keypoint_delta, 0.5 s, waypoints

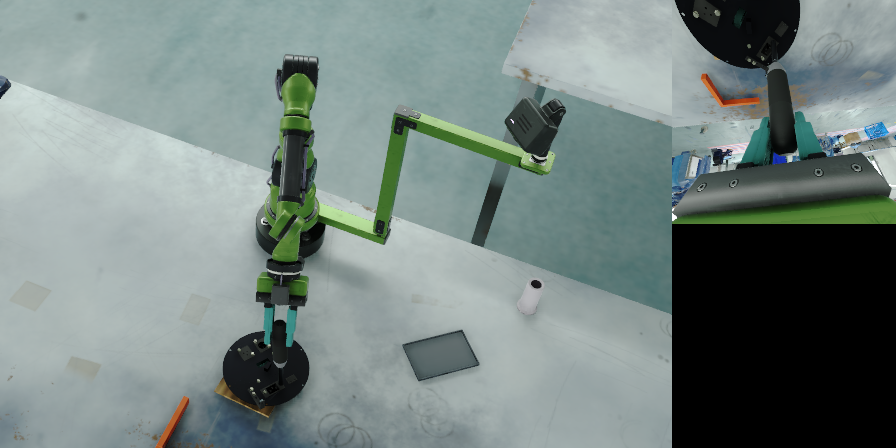R 12 1415 943, -1 79 -62, 99 -6 -10, 31. Camera 2383, 6 75 66, 100 -9 0

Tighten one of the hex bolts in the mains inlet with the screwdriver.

R514503488520502505460508511
